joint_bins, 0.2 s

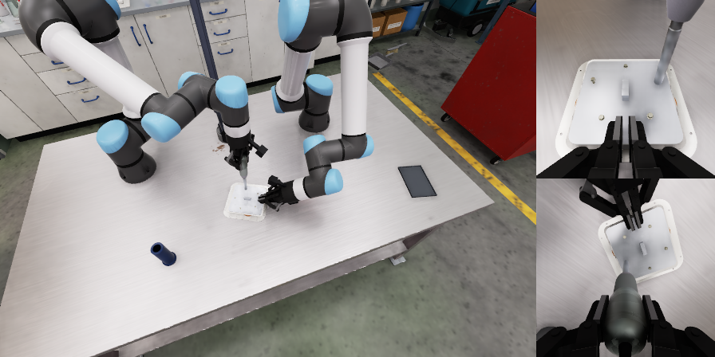R joints 41 4 108 109 90 1, 337 -2 195, -3 -3 -100, 64 -77 0, 34. L joints 8 24 124 122 39 57, 412 44 38, -39 -73 -57, -88 48 -1, 6. Camera 871 -69 829, -56 16 -81, 33 94 -4

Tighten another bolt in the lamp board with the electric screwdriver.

128 128 128 128 128 128 60 128 128 128 128 128 128 24
